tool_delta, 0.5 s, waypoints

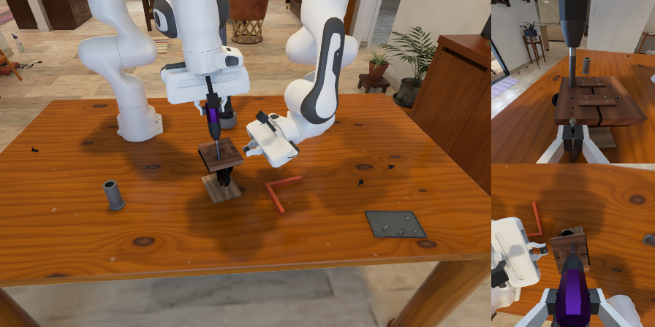R -83 355 662, 7 100 0, -97 7 -21, 32. L 14 515 699, -90 25 -36, -38 1 93, 2. Camera 669, 1 63 78, 100 -1 0

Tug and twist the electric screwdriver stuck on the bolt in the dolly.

R500499499500500500492 L498503511500505500498
